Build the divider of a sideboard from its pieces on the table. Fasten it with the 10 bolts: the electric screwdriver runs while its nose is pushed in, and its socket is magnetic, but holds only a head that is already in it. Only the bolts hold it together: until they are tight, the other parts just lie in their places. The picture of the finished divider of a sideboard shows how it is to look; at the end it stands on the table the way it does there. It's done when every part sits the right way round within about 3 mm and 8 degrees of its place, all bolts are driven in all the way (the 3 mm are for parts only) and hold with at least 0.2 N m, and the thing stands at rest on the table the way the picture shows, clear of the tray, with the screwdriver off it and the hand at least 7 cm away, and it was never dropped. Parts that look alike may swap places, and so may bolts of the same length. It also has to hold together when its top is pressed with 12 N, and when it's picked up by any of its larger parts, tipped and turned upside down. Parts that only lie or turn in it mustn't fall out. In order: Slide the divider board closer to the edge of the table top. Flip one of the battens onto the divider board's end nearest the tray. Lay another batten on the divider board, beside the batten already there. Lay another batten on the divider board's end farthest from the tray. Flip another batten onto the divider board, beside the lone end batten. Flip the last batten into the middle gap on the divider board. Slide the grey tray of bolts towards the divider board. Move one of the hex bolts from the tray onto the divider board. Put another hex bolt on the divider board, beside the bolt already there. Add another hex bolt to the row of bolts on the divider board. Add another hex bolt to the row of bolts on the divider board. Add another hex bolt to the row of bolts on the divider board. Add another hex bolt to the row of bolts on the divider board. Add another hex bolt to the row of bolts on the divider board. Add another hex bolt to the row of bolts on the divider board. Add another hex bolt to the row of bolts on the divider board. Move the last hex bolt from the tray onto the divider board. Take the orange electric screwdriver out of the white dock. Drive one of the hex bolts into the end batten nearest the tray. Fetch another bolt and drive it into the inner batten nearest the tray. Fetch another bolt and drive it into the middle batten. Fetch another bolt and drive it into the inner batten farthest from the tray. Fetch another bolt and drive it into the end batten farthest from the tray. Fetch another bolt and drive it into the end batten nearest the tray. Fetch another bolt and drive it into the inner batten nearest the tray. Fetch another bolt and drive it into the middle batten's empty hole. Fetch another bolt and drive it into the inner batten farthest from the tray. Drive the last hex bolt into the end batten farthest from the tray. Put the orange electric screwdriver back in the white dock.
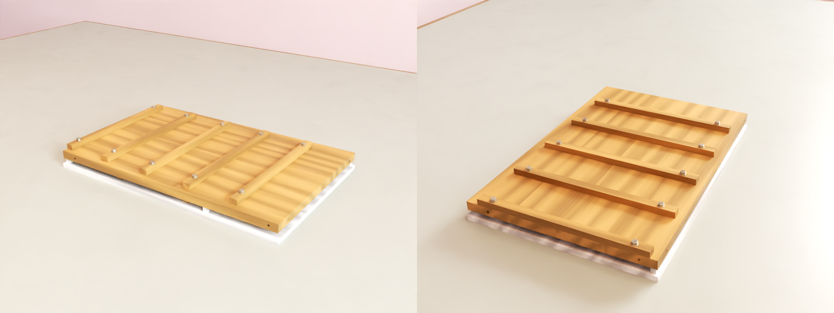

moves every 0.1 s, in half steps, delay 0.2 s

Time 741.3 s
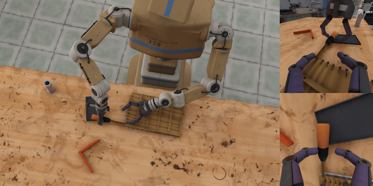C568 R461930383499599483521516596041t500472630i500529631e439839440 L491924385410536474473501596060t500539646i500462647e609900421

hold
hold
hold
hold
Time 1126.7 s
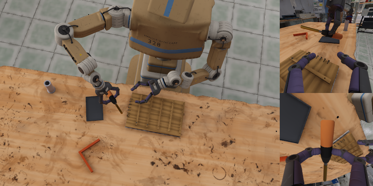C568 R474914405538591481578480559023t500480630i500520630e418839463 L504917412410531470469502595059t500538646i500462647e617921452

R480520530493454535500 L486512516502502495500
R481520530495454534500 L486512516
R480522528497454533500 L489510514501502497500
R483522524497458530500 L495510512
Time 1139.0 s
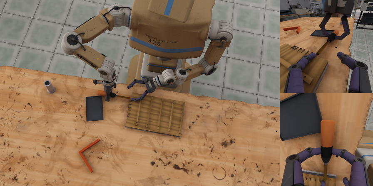C568 R469931417499599485519515597023t500480630i500520630e428838450 L498928420411535472471502596060t500538646i500462647e613922462

hold
R502496499
hold
R504496500
hold
R504494500
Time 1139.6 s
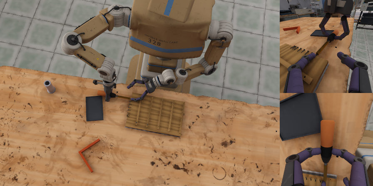C568 R469931417499599485519515597023t500480630i500520630e428838450 L498928420411535472471502596060t500538646i500462646e613922462

R504496500
R504496500
Li500503501
hold
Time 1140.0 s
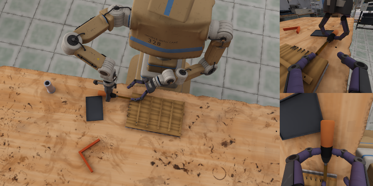C568 R469931417499599485519515597023t500480630i500520630e428838449 L498928420411535472471502596060t500538646i500462646e613922462

hold
hold
Li500502500
hold
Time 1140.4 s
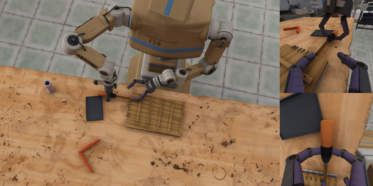C568 R469931417499599485519515597023t500480630i500520630e429838449 L499928420411535472471502596059t500538646i500462647e613922462

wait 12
Li500501499
hold
hold
hold
Li500502500
hold
hold
hold
hold
Li500502501
hold
hold
hold
Li500502500
hold
hold
hold
hold
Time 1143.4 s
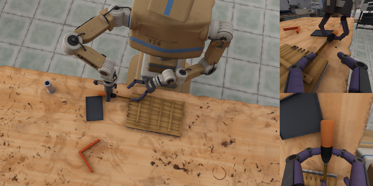C568 R469931417499599485519515597023t500480630i500520630e429838449 L498928420411535472471502596059t500538646i500462646e613922462

hold
Ri500479487
hold
hold
hold
hold
hold
hold
hold
hold
hold
hold
hold
hold
hold
hold
hold
hold
hold
hold
hold
hold
hold
hold
hold
hold
Li500501499
hold
hold
hold
Li500502500
hold
hold
Li500502501
hold
hold
hold
Li500502500
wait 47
R502496504
R501496506
R503496505
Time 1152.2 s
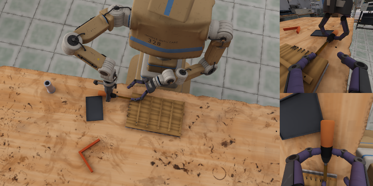C568 R469931417499599485519515597023t500480630i500520630e429838449 L499928420411535472471502596059t500538646i500462647e613922462

hold
R505496502
R505496502
hold
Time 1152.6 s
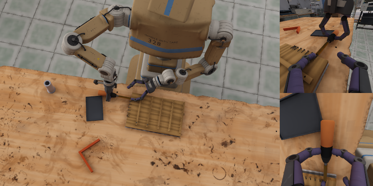C568 R469931417499599485519515597023t500480630i500520630e428838449 L499928420411535472471502596059t500538646i500462647e613922462

hold
R504496500
hold
hold
hold
hold
hold
Li500501500
hold
hold
hold
hold
hold
hold
hold
hold
hold
hold
hold
hold
hold
hold
Li500502500
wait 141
R504494503 L504502503
R501494502 L502500504
R499496503 L502498504
R496496504 L502496504
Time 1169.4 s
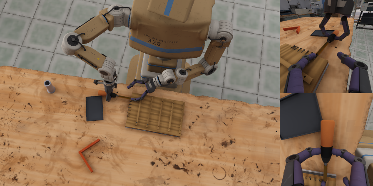C568 R469931417499599485519515597023t500480630i500520630e429838449 L499928420411535472471502596059t500538646i500462647e613922462

R494496505 L502492504
R493496504 L501490502i500501500
R495496503 L501490502i500499500
R495496503 L502490499
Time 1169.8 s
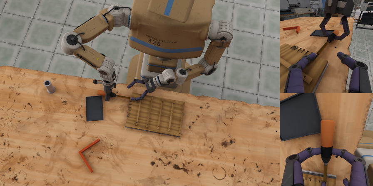C568 R468931418499599485519515597023t500480630i500520630e428838450 L499927420411536473471502596058t500538646i500463647e613922462

R495494503 L504488498
R495494503 L502488499
R496496502 L503490501
R499496503
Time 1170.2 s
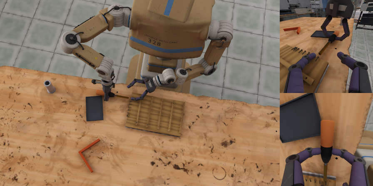C568 R467931418499599485519515597023t500480630i500520630e426838452 L499926420411536473471501596059t500538646i500463647e612922461

L504496500
hold
hold
L501498502
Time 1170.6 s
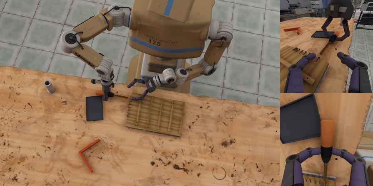C568 R466931418499599485519515597023t500480630i500520630e426838452 L499925419411536473471501596059t500538646i500463647e612922461

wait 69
R504496503 L502498504
R507496501 L504500507
R513494503 L503502510
R513494504 L502502513
R513496504 L503502510
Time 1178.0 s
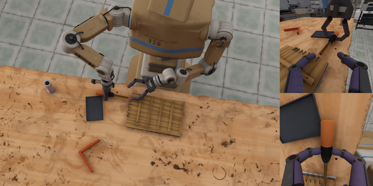C568 R466931418499599485519515597023t500480630i500520630e426838452 L499925420411536473471501596059t500538646i500463647e613922461

R510496502 L503504505502498499500
R507496501
R504496500 L503500501500500500500
hold
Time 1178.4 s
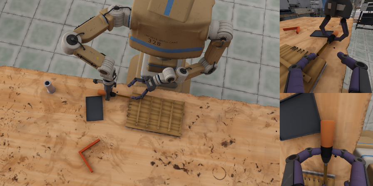C568 R469931419499599485519515597023t500480630i500520630e428838450 L499926421411536472471501596059t500538646i500463647e613922463

hold
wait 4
L502500504
L502504504
L503506501
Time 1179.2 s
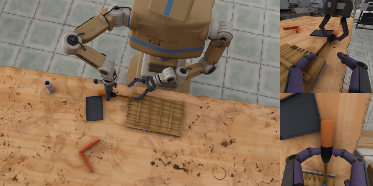C568 R469931418499599485519515597023t500480630i500520630e428838450 L499927421411536472471501596059t500538646i500463647e613922463

L503506501
L503506501
Li500499500
hold
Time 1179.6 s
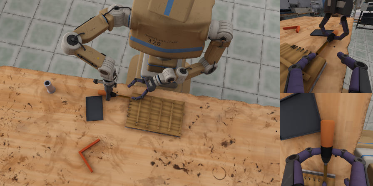C568 R469931418499599485519515597023t500480630i500520630e428838450 L499928421411536472471501596059t500538646i500463646e613922463

hold
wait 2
Le488502520
hold
Li500498500
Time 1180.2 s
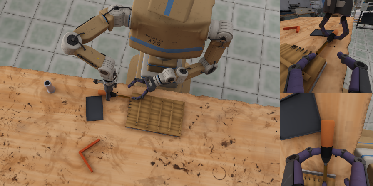C568 R469931418499599485519515597023t500480630i500520630e428838450 L499928421411536472471502596059t500538646i500463646e613922463

Li500498501
hold
hold
hold
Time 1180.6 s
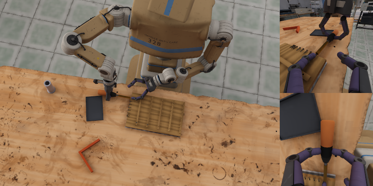C568 R469931418499599485519515597023t500480630i500520630e428838450 L499928421411536472471502596060t500538646i500462646e612923466

hold
hold
Li500501500
hold
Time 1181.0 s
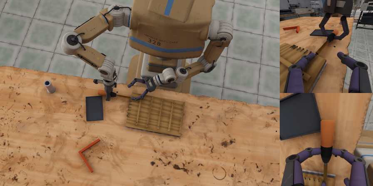C568 R469931418499599485519515597023t500480630i500520630e428838450 L499928421411536472471502596061t500538646i500461647e612923466

hold
hold
Li500502499
hold
L502504504
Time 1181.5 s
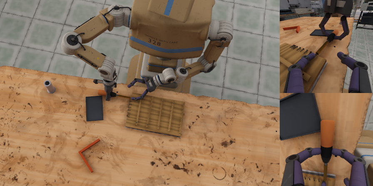C568 R469931418499599485519515597023t500480630i500520630e428838450 L499928421411536472471502596061t500538646i500461647e612923466

Li500502500
hold
Li500503500
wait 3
Li500504500
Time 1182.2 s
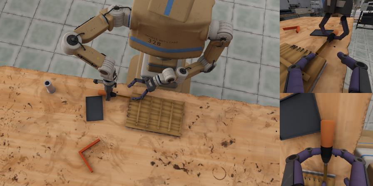C568 R469931418499599485519515597023t500480630i500520630e428838450 L499928421411536472471502596060t500538646i500461646e612923466

hold
Ri500478487
hold
R504496500 Li500504501
hold
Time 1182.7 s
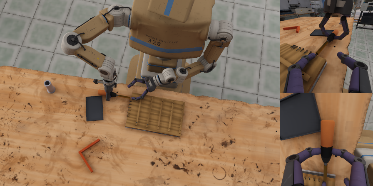C568 R469931418499599485519515597023t500480630i500520630e428838450 L499928421411536472471502596060t500538646i500462646e612923466

R505496502
R505496502t500513492
R507496501i500479487
hold
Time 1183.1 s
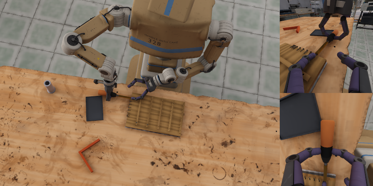C568 R470931418499599485519515597023t500480630i500520630e428838450 L499928421411536472471502596060t500538646i500462647e612923466

R504494500 Li500504499
hold
hold
hold
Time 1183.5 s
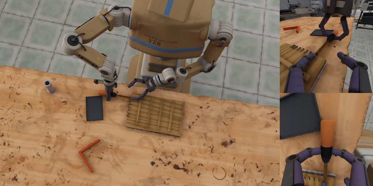C568 R470931418499599485519514597023t500480630i500520630e429838449 L499928421411536472471502596059t500538646i500462647e612923466

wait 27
Li500504500
hold
hold
hold
hold
hold
hold
hold
hold
hold
hold
hold
hold
hold
hold
hold
hold
hold
hold
hold
hold
hold
hold
hold
hold
hold
hold
R507496501
R509496500
hold
R509494500
hold
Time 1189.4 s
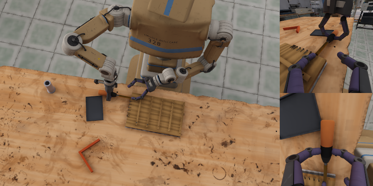C568 R470931418499599485519514597023t500480630i500520630e429838449 L499928421411536472471502596059t500538646i500462647e612923466

hold
R506496499
R504496500
R503496501
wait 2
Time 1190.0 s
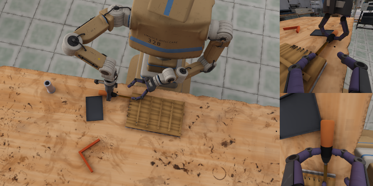C568 R470931418499599486519514597023t500480630i500520630e429838449 L499928421411536472471502596059t500538646i500462647e612923466

R504496500
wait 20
Li500503501
hold
hold
Li500504500
hold
hold
hold
Li500504499
hold
hold
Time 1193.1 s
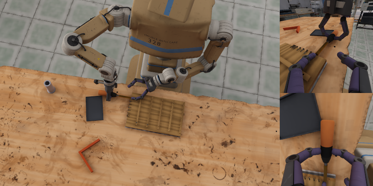C568 R470931418499599485519514597023t500480630i500520630e429839449 L499928421411536472471502596059t500538646i500462647e612923466

hold
hold
hold
hold
hold
Li500503500
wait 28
R507494501
R509492500
R511494499
R511496499
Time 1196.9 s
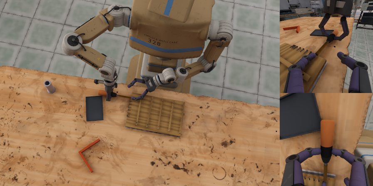C568 R470931418499599485519514597023t500480630i500520630e429839449 L499928421411536472471502596059t500538646i500462647e612923466

hold
R506494499
hold
R504494500
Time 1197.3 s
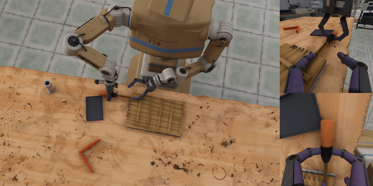C568 R471931418499599486519514597023t500480630i500520630e429838448 L499928421411536472471502596059t500538646i500462647e612923466

R501494502e502492499
R498496501 Le499500498
hold
R501496502i500478486
hold
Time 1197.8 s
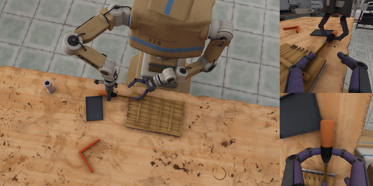C568 R470932418499599486519514597023t500480630i500520630e429838449 L499928421411535472471502596059t500538646i500462647e612921466

R501496502
hold
hold
hold
hold
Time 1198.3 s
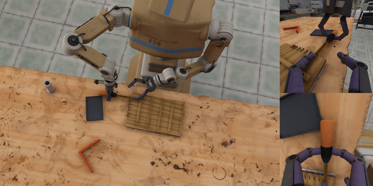C568 R470931418499599485519515597023t500480630i500520630e429838449 L499928421411536472471502596059t500538646i500462647e612923466

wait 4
Li500502499
hold
hold
Li500502500
hold
hold
Li500503501
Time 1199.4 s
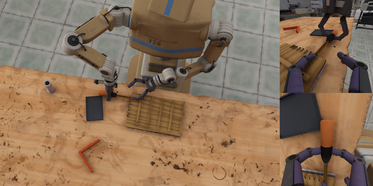C568 R470931418499599485519515597023t500480630i500520630e429838449 L499928421411536472471502596059t500538646i500462646e612923466

hold
hold
hold
hold
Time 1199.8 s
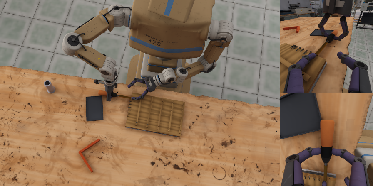C568 R470931418499599485519515597023t500480630i500520630e429838449 L499928421411536472471502596059t500538646i500462647e612923466

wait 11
Li500502499
hold
hold
hold
R503496501 L504502503
L504500503i500503500
L504498503
